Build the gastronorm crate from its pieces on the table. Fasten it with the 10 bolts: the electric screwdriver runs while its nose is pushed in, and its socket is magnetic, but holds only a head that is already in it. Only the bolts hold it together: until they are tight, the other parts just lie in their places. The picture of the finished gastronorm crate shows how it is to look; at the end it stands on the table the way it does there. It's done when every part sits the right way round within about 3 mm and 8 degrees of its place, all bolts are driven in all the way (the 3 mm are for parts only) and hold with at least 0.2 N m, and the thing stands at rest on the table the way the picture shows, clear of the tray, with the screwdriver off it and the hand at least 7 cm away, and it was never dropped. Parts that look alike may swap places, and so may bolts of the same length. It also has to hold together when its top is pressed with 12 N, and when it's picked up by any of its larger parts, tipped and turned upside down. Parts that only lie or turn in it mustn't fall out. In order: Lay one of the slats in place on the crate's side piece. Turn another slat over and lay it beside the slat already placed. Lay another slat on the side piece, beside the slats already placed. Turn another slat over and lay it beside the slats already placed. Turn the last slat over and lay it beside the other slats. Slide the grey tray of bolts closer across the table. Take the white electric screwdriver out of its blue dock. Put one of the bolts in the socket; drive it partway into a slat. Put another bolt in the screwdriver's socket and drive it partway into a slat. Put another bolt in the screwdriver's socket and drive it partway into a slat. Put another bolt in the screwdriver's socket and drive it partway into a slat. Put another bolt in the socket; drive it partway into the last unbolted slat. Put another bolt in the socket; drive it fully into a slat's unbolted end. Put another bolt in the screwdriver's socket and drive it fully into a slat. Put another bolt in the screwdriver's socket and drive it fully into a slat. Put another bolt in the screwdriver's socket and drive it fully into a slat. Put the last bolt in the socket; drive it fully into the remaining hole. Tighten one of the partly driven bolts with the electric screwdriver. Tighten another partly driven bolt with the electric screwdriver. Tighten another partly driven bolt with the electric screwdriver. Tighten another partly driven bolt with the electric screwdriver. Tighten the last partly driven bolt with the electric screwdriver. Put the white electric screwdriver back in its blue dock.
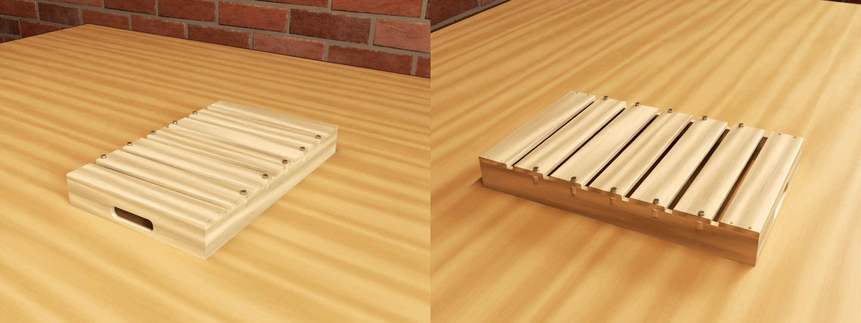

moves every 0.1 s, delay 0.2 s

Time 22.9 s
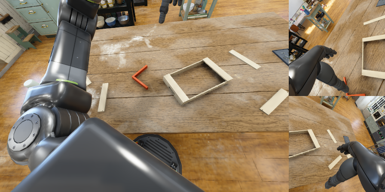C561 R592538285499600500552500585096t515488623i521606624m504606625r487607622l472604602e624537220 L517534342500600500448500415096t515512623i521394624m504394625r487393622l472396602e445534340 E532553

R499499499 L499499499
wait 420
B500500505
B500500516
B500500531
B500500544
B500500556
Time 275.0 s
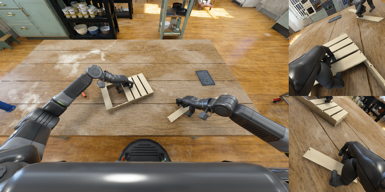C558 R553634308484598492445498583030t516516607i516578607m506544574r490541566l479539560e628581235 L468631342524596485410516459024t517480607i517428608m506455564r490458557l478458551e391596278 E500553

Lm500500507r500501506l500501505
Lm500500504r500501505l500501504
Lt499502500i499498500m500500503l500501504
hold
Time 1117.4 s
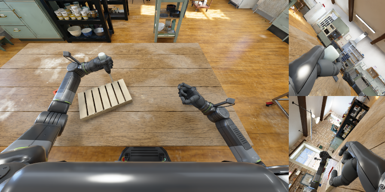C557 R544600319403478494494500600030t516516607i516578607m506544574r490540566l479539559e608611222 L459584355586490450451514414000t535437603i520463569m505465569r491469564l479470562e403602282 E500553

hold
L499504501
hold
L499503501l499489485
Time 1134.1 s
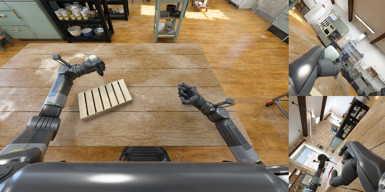C558 R542602316403479494494500600030t516516607i516578607m506544574r490540566l479539559e606614218 L446586346586490450452515414000t535437603i520463569m506465569r491469564l479470562e395604272 E500553

L500503500
L500504500l499489485
hold
L500502500
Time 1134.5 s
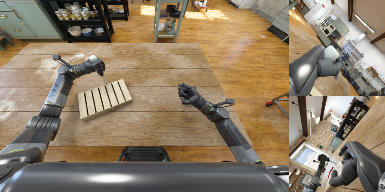C558 R543599317402479495494500600030t516516607i516578607m506544574r490540566l479539559e607610219 L448584348586491449451515414000t535437603i520463569m506465569r491469564l479470562e397600275 E500553

L500503500
hold
hold
Lm499489491
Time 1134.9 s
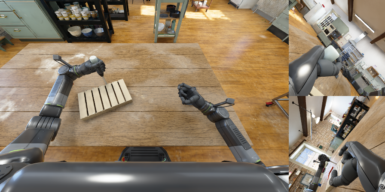C558 R543599317402478495494500600030t516516607i516578607m506544574r490540566l479539559e607610219 L448584347586491449451515414000t535437603i520463569m506465569r491469564l478470562e397600275 E500553

L499503500
hold
L499503501
L500503501
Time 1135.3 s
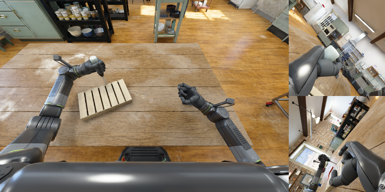C558 R543599317402478495494500600030t516516607i516578607m506544574r490540566l479539559e607610219 L448584347586491449451515414000t535437603i520463569m505465569r491469564l478470562e397600275 E500553

hold
hold
hold
Lm500489491
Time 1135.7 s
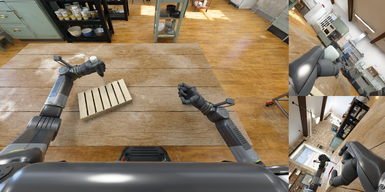C558 R543599317402478495494500600030t516516607i516578607m506544574r490540566l479539559e607610219 L448584348586491449451515414000t535437603i520463569m505465569r491469564l478470562e397600275 E500553

hold
L499503501
hold
L500503500
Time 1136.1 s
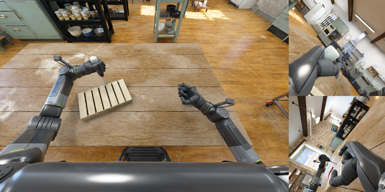C558 R543599317402478495494500600030t516516607i516578607m506544574r490540566l479539559e607610219 L448584348586491449451515414000t535437603i520463569m506465569r491469564l478470562e397600275 E500553

hold
hold
hold
L500503501r498488489
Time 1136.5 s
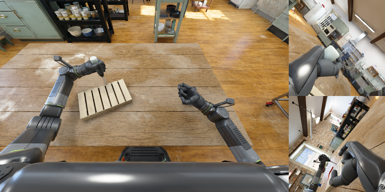C558 R543599317402478495494500600030t516516607i516578607m506544574r490540566l479539559e607610219 L448585347586491449451515414000t535437603i520463569m506465569r491469564l478470562e397600275 E500553

hold
hold
hold
Ll500489485
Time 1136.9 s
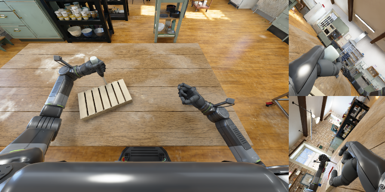C558 R543599317402478495494500600030t516516607i516578607m506544574r490540566l479539559e607610219 L448585348586491449451515414000t535437603i520463569m506465569r491469564l478470562e397600275 E500553

hold
L499503500
hold
hold
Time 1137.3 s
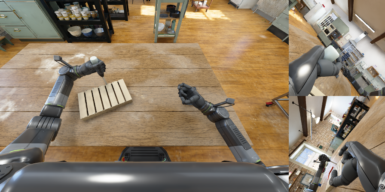C558 R543599317402478495494500600030t516516607i516578607m506544574r490540566l479539559e607610219 L448585348586491449451515414000t535437603i520463569m506465569r491469564l479470562e397600275 E500553

L500503500m500489490r499488489
hold
hold
hold
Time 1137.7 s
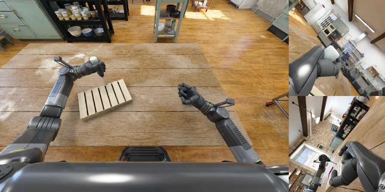C558 R543599317402478495494500600030t516516607i516578607m506544574r490540566l479539559e607610219 L448585347586491450451515414000t535437603i520463569m506465569r491469564l479470562e397600275 E500553

hold
Ll499489485
hold
hold
Lm499489490
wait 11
Li501491486m500489490
L500502500500500500500
L500502499501500500500
L501502497502500500500
L502502495503500501500
L503502492505500502500l499489484
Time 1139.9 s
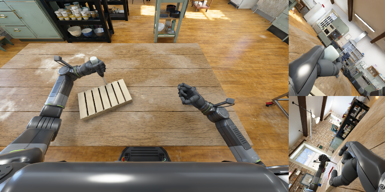C558 R543599317402478495494500600030t516516607i516578607m506544574r490540566l479539559e607610219 L448585347586492449451516414000t535437603i520463569m506465569r491469564l478470562e397601274 E500553

L504504488508500503500
L505506484511500504500
L507509479514500505500
L509511477516500506500r498488490
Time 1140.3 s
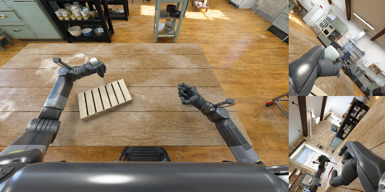C558 R543599317402478495494500600030t516516607i516578607m506544574r490540566l479539559e607610219 L450586343586499449450522416000t535437603i520463569m506465569r491469564l478470562e395602270 E500553

L509513476517500506500e494506482
L508514477516501506500
L506511481514501505500
L505507485511500504500
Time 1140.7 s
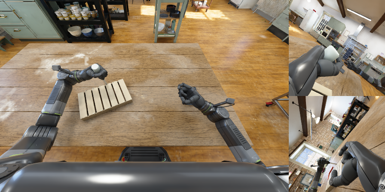C558 R543599317402478494494500600030t516516607i516578607m506544574r490540566l479539559e607610219 L453591334585518451448536423000t535437603i520463569m506465569r491469564l478470562e393605263 E500553

L504500489507500502500
L503495492
L502493496502500501500l500489485
L501494497
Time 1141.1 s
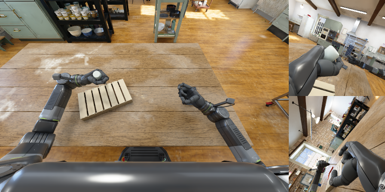C558 R542602316403479494494500600030t516516607i516578607m506544574r490540566l479539559e606614218 L453598326584528454446544428000t535437603i520463569m506465569r491469564l478470562e391610257 E500553

L500496499m500489491
hold
L500498500i501491487
hold
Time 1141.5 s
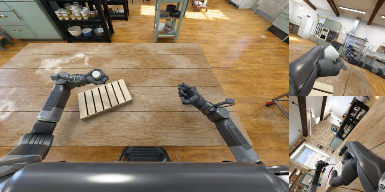C558 R542602316403479494494500600030t516516607i516578607m506544574r490540566l479539559e606614218 L454596325584528454446544428000t535437603i520463569m506465569r491469564l478470562e391609256 E500553

hold
hold
hold
Lm499489491
hold
hold
hold
hold
Lr499488489
hold
hold
hold
hold
hold
hold
Lr499488490
Lm500489491
hold
hold
hold
hold
hold
hold
hold
hold
hold
hold
Lr498488490
Li500491487
Ll499489486
hold
Lm500489490
Li501491487
hold
hold
Lr499488489
Ll500489485
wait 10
L499498501
L498497502500498502500l499489485
L497495504499496502500
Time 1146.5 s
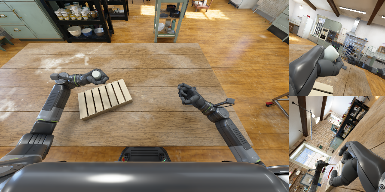C558 R542602316403479494494500600030t516516607i516578607m506544574r490540566l479539559e606614218 L454596325584528454446544428000t535437603i520463569m506465569r491469564l478470562e391609256 E500553

L494492507497494503500
L491489511495491503500
L489486514493489504500i501491487m499489491
L488485515491488503500
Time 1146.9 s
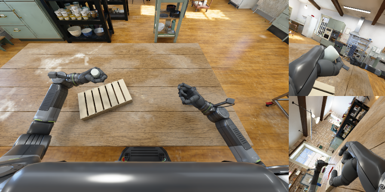C558 R542602316403479494494500600030t516516607i516578607m506544574r490540566l479539559e606614218 L451594328587529460451539422000t535437603i520463569m506465569r491469564l478470562e388607255 E500553

L488484516489489500500
L488486516488491497500
L487488516488493493500e495493501
L486490515489495491500
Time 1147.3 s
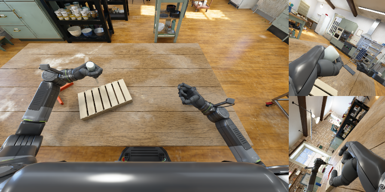C558 R543600320402479494494500600030t516516607i516578607m506544574r490540566l479539559e607612223 L448585340592523469464526411000t535437603i520463569m505465569r491469564l478470562e385601260 E500553

L485491515490496488500
L485492514492497487500
L487495512494498488500
L490496510495499490500
